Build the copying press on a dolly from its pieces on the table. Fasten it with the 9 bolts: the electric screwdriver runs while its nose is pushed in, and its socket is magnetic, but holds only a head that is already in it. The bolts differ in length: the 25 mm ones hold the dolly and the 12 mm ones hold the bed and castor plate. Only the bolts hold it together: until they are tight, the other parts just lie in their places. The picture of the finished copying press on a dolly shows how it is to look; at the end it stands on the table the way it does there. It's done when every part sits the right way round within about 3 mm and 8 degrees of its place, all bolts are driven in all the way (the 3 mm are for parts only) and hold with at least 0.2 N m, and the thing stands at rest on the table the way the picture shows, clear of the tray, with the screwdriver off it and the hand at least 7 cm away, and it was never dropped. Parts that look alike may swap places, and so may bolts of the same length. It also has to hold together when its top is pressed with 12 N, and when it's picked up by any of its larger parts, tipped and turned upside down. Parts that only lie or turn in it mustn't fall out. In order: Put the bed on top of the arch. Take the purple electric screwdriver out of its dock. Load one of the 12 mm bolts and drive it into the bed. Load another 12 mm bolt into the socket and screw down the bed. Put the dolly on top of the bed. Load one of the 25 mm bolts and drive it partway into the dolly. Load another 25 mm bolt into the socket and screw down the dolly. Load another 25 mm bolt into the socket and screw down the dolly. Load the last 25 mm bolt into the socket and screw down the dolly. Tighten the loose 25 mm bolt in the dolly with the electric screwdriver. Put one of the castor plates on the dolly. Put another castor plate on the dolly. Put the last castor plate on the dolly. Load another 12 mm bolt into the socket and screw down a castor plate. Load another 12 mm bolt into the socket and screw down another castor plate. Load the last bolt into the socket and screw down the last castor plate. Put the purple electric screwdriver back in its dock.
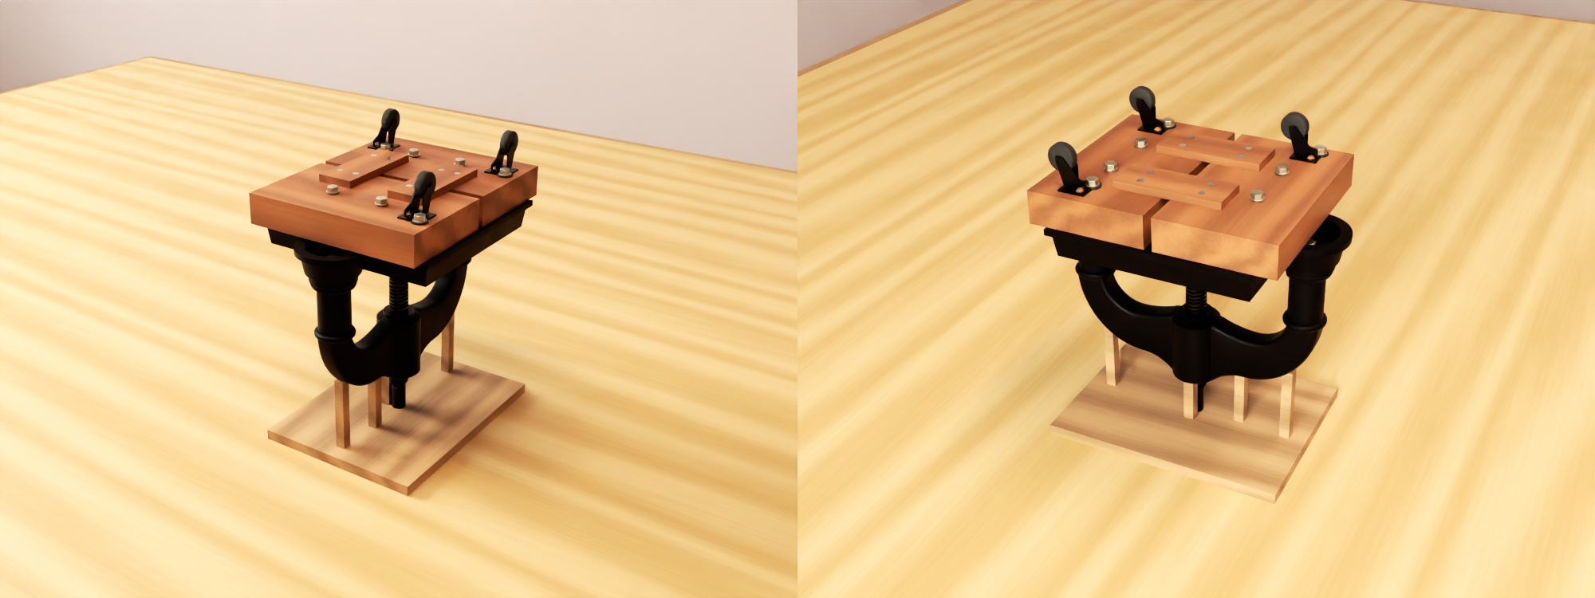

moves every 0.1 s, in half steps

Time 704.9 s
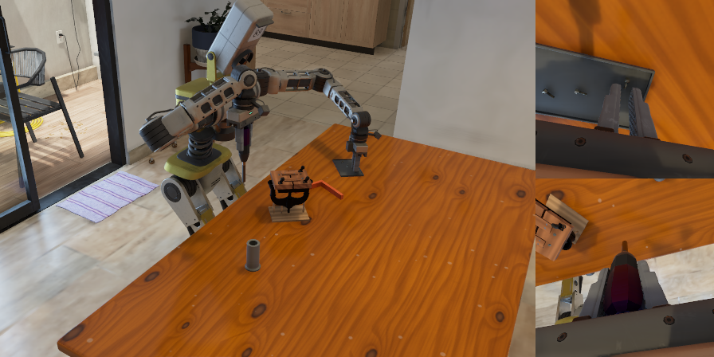C529 R493673611501600500446501416032e435651585 L604748725500600500512500401012e569673785

L500514500
L500510500500500500495
hold
hold
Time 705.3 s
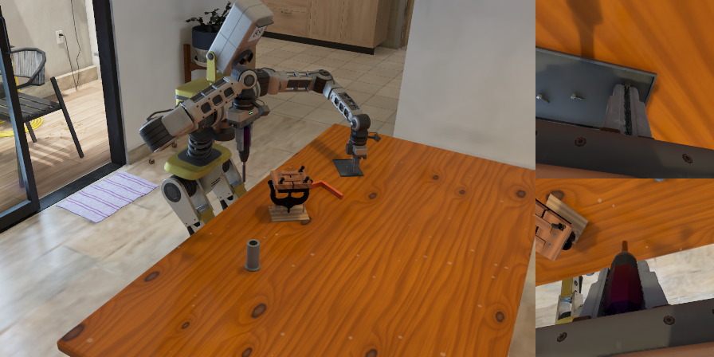C529 R493673611501600500446501416032e435651585 L604750725500600500512500401004e569674785

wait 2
L503500500
L506500501
L506502501
L503502500500500500495
